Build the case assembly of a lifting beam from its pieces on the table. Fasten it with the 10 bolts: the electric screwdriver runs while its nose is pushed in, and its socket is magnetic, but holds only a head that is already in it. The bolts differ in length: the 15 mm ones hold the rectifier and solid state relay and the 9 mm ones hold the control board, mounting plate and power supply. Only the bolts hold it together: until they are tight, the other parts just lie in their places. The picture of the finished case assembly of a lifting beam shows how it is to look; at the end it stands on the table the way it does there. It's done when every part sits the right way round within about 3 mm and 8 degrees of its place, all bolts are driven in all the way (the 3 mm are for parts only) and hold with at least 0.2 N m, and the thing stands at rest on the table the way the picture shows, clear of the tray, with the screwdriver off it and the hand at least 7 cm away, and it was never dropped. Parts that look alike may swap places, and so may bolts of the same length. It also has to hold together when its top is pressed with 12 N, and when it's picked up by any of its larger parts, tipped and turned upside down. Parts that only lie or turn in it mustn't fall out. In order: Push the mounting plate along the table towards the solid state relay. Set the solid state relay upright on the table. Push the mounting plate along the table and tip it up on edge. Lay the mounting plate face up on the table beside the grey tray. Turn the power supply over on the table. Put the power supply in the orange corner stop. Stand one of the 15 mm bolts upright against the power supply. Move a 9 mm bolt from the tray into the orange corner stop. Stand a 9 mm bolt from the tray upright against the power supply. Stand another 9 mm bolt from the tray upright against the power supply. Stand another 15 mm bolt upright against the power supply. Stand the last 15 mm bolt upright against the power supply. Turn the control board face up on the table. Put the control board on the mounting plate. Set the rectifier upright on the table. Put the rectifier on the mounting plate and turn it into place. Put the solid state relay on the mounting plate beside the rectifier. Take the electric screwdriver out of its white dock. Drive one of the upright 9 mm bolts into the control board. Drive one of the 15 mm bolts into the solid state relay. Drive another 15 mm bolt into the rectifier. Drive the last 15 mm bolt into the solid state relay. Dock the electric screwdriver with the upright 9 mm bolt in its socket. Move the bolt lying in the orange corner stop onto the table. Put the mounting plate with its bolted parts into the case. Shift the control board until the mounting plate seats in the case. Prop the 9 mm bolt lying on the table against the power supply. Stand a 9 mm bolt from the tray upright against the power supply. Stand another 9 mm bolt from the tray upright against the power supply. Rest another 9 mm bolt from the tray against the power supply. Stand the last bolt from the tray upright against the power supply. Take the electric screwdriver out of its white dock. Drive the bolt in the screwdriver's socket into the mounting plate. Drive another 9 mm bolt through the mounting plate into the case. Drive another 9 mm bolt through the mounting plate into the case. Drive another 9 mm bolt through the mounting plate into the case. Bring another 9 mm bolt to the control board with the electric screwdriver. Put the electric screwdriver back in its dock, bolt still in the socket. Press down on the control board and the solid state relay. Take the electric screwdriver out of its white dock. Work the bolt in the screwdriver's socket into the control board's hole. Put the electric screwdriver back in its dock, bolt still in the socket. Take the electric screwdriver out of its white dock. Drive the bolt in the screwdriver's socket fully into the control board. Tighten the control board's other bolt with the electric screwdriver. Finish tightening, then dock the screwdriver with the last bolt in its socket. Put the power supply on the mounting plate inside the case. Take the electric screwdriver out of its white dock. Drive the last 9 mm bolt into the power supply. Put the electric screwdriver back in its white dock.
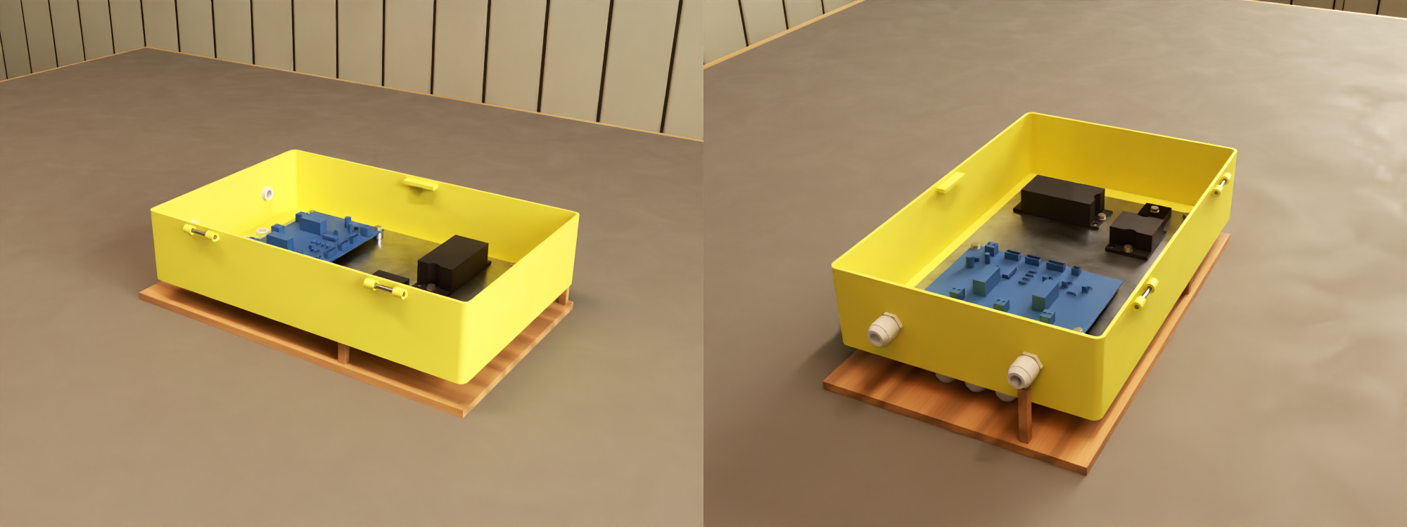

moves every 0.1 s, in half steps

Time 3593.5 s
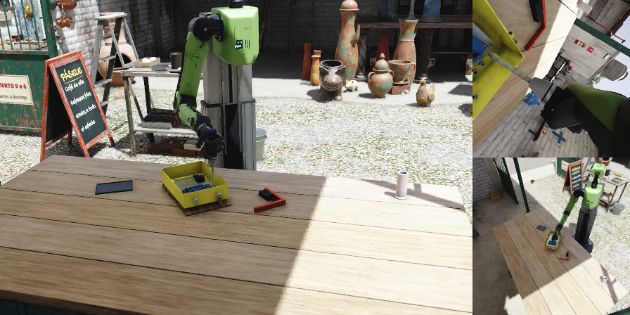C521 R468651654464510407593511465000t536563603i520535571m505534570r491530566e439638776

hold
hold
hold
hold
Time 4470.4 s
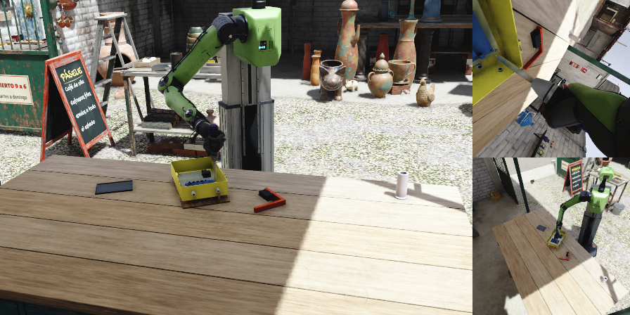C521 R473651663484515402598518487000t536565602i520535572m506534571r491530567e425617775

hold
Rr499512481
hold
hold
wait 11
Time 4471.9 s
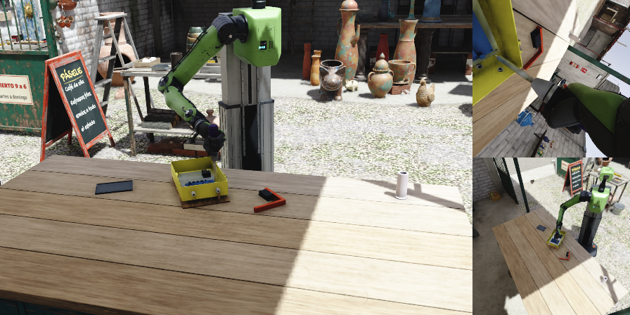C521 R473651663484515402598518487000t536565602i520535572m506534571r491530567e425617775

hold
hold
Rm499507482
hold
hold
Rm500507482
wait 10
Rm501507482
hold
hold
hold
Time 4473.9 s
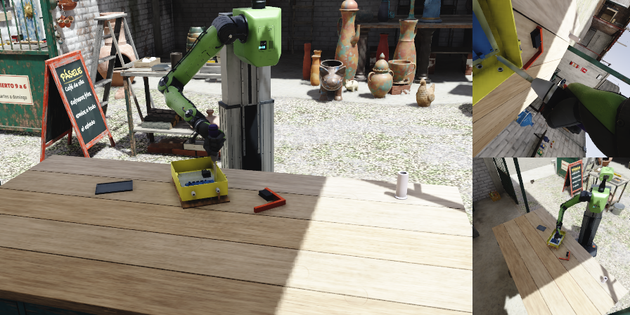C521 R473651663484515402598518487000t536565602i520535572m506534571r491530567e425617775

hold
hold
Rm500507482
hold
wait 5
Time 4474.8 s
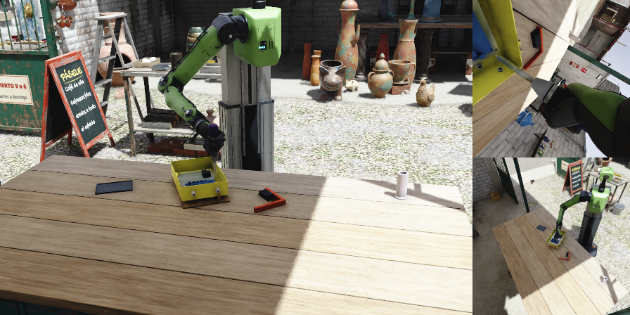C521 R473651663484515402598518487000t536565602i520535572m506534571r491530567e425617775

hold
hold
hold
hold
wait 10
